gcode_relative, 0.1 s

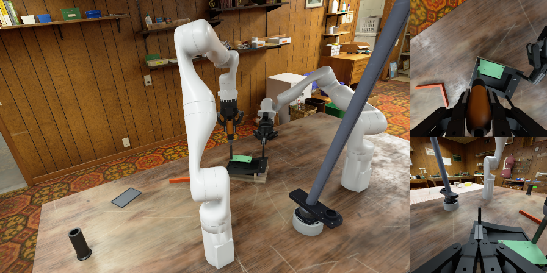R 388 -118 140, -70 69 -21, 70 71 0, 0. L 456 25 227, 0 0 -100, -49 -87 0, 30. Camera -446 567 708, 82 -37 -44, -45 -89 -9

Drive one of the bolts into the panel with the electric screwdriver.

T2 G91 G1 X-0.1 Y0.1 Z2.3 A0.0 B0.0 C0.0 S0.2
